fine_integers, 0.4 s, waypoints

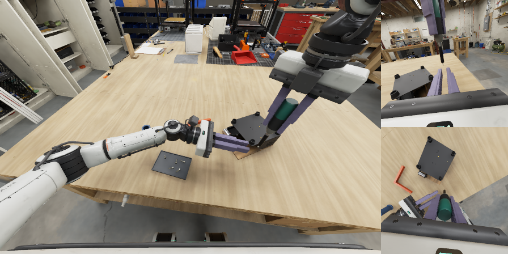R 389 -234 255, 1 1 -100, -75 -67 -1, 30. L 395 -189 134, -18 -97 -14, -98 18 0, 14. Base. Head 0 48. Camera 149 0 511, 67 0 -74, 0 -100 0
38851,-23362,25548,-28598,12799,-36,2993,39497,-18929,13369,11697,-13984,10151,1435,0,0,0,-17,8385

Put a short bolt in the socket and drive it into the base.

45459,-25097,24536,-28522,13030,-2,0,39643,-18012,13363,11686,-13972,10130,1435,-1,0,-6,-9,8383
